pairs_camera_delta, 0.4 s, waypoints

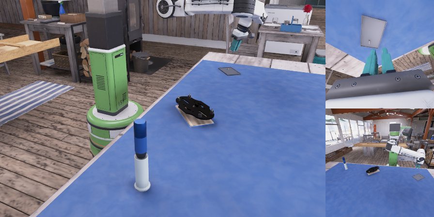R 443 -372 1578, -19 74 65, -79 27 -54, 15. Base. Camera 557, 0 -89 -46

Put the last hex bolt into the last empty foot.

position x=+1 y=+54 z=+128 rotation rx=+10.5 ry=+10.8 rz=+12.4
